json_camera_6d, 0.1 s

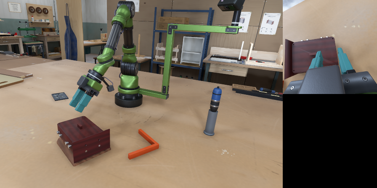R -256 48 736, -51 85 -10, -68 -33 66, 43. Camera 450, 5 -94 -35
{"arm": {"position": [-0.256, 0.048, 0.736], "rotation": [-0.532, -0.406, -0.743, -0.675, -0.326, 0.661], "gripper": 0.043}}

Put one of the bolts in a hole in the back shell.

{"arm": {"position": [-0.281, 0.030, 0.776], "rotation": [-0.560, -0.270, -0.783, -0.697, -0.359, 0.621], "gripper": 0.036}}
